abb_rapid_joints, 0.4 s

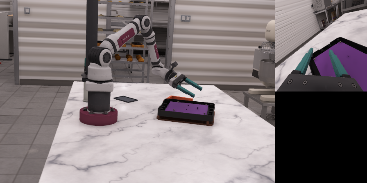R joints -43 55 100 -110 81 -26, 477 132 114, 72 -61 -34, -70 -60 -40, 56. Camera -8 -1574 498, 11 97 -22, 99 -10 5
MoveAbsJ [-42.7,54.9,99.6,-110.1,81.2,-26.0], vmax, fine, tool0;
g_MoveTo 56.1;

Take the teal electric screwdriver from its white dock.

MoveAbsJ [-47.1,53.8,95.2,-94.1,89.0,-25.1], vmax, fine, tool0;
